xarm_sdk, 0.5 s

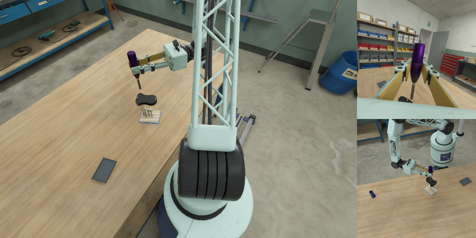R 530 -281 349, 56 83 -1, 83 -56 0, 35. Base. Camera 19 149 825, 31 -49 -82, -84 -54 0
arm.set_servo_cartesian([529.7, -280.8, 348.6, 163.7, -89.3, 72.1])
arm.set_gripper_position(171)
base.move(0.0, 0.0, 0.0)

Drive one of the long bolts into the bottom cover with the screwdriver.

arm.set_servo_cartesian([534.9, -249.7, 333.9, 160.0, -89.4, 80.5])
arm.set_gripper_position(115)
